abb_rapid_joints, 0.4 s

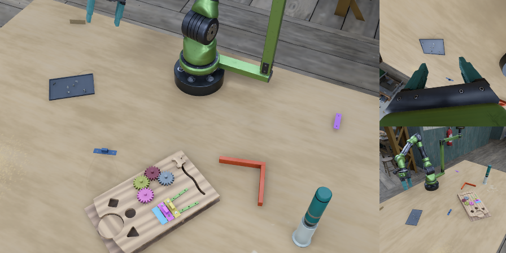R joints 12 -29 -60 127 -26 61 -125, 85 -292 211, 36 -15 -92, -61 71 -36, 77. Camera 936 397 993, -57 -26 -78, -42 91 0
MoveAbsJ [11.6,-28.7,-59.9,127.5,-26.1,61.2,-125.4], vmax, fine, tool0;
g_MoveTo 77.2;

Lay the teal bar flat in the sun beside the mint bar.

MoveAbsJ [-18.1,-32.4,-98.9,112.5,-29.4,68.2,-136.9], vmax, fine, tool0;
